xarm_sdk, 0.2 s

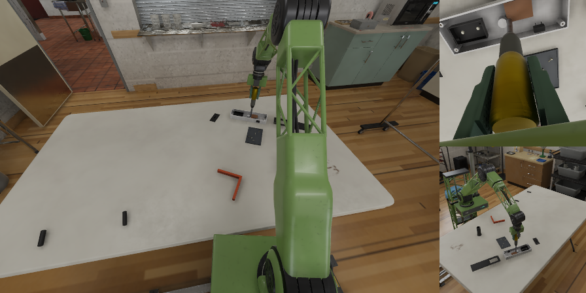R 963 11 167, -13 4 -99, -23 -97 -1, 35. Base. Head 2 48. Camera 19 197 747, 67 2 -74, 3 -100 0
arm.set_servo_cartesian([963.4, 11.3, 167.4, -179.6, 7.6, -13.2])
arm.set_gripper_position(282)
base.move(0.0, 0.0, 0.0)
head.move(1.9, 47.9)

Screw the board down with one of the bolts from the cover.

arm.set_servo_cartesian([963.1, 11.5, 164.8, -179.5, 7.8, -13.2])
arm.set_gripper_position(0)
